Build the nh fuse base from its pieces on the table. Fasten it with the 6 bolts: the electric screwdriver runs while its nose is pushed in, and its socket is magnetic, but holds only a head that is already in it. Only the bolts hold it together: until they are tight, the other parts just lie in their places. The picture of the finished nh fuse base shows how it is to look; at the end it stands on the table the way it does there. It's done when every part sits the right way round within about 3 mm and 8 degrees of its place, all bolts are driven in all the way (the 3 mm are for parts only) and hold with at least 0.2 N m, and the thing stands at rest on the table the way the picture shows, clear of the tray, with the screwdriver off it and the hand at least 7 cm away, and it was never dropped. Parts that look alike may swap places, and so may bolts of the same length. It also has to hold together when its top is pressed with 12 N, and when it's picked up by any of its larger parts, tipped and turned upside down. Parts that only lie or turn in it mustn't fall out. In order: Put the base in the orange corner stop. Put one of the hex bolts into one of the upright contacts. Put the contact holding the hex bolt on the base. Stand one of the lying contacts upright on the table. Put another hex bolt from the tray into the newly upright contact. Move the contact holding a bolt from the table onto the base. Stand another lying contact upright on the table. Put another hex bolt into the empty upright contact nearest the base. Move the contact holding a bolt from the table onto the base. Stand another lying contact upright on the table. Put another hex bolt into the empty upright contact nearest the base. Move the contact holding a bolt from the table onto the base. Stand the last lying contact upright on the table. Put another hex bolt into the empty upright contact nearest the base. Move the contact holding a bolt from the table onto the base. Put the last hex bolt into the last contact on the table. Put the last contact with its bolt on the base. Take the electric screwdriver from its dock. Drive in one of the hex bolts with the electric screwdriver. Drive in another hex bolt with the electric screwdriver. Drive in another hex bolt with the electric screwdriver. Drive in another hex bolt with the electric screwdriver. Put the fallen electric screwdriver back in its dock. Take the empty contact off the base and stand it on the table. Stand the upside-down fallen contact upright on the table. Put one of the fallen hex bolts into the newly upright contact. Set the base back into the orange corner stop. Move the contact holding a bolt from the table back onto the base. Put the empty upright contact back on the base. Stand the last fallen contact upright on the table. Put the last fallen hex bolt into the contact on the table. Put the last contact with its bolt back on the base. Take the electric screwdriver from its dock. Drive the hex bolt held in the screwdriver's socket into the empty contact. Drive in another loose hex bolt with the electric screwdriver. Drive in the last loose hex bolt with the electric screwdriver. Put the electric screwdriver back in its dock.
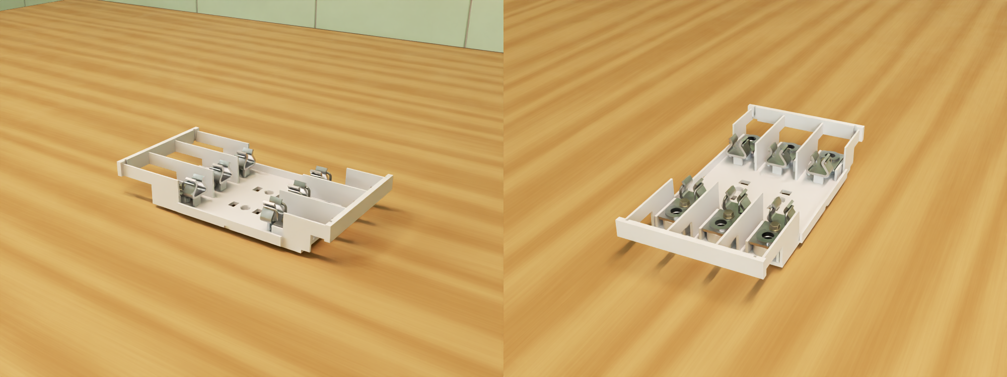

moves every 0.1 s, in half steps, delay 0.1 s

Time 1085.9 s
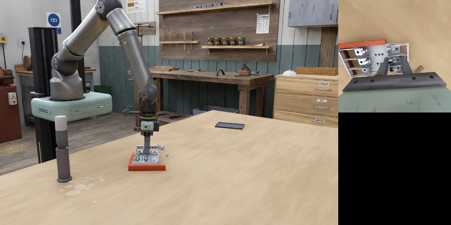C513 R478602534496600502497498600033e444464551

hold
hold
hold
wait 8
R502500502
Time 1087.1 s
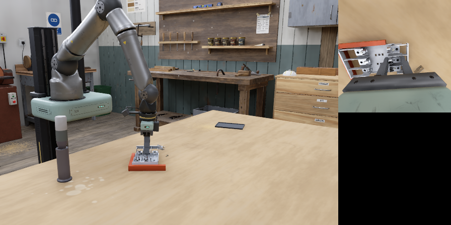C513 R478602534496600502497498600033e443464551

hold
hold
hold
hold
hold
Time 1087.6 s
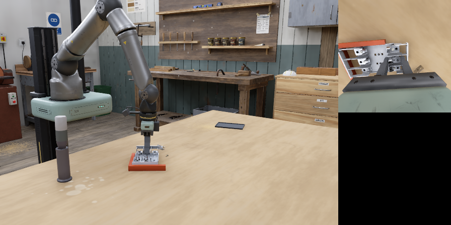C513 R479602535496600502497498600033e444464551

hold
hold
B500499499
hold
hold
